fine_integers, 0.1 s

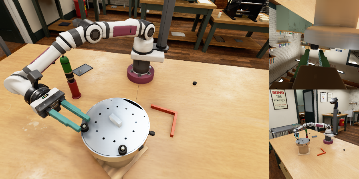R 519 -126 213, 34 93 -16, -94 34 -1, 25. Camera 715 33 552, -72 -6 -69, -13 99 5
51895,-12631,21287,-10472,14847,8789,2516

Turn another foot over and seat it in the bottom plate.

51851,-12655,21705,-10468,14849,8791,2516
